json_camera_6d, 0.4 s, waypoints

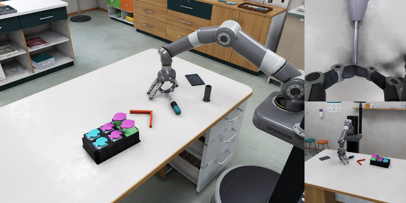R 93 -58 1653, 4 81 59, -97 17 -18, 0, tips 0 -11 157, 30 113 167, 0 7 160, -30 112 167. Base. Camera 915, 1 -82 -57
{"arm": {"position": [0.093, -0.058, 1.653], "rotation": [0.247, 0.560, -0.791, -0.968, 0.174, -0.179], "gripper": 0.000, "thumb": [0.000, -0.011, 0.157], "index": [0.030, 0.113, 0.167], "middle": [0.000, 0.007, 0.160], "ring": [-0.030, 0.112, 0.167]}, "base": [0.000, 0.000, 0.000]}

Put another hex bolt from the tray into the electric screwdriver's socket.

{"arm": {"position": [0.097, -0.059, 1.654], "rotation": [0.246, 0.560, -0.791, -0.969, 0.174, -0.178], "gripper": 0.000, "thumb": [0.000, -0.009, 0.156], "index": [0.030, 0.112, 0.167], "middle": [0.000, 0.006, 0.159], "ring": [-0.030, 0.113, 0.166]}, "base": [0.000, 0.000, 0.000]}
